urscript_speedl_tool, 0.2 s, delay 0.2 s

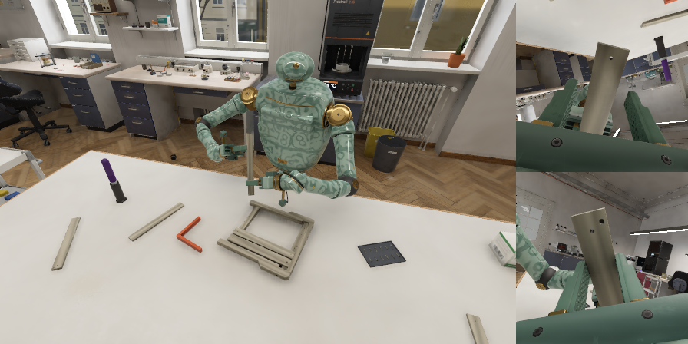R -43 540 928, 76 -42 -49, -64 -45 -62, 33. L -16 648 821, -76 41 50, -65 -45 -62, 58. Base. Camera 823, 0 58 81, 100 0 0

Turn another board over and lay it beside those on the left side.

speedl(in_tool([0.000, 0.000, 0.000, 0.00, 0.00, 0.00]), a=5) # right
rq_move(255) # right
speedl(in_tool([0.001, 0.001, 0.004, 0.00, 0.00, 0.00]), a=5) # left
rq_move(121) # left
set_base([0.000, 0.000, 0.00])
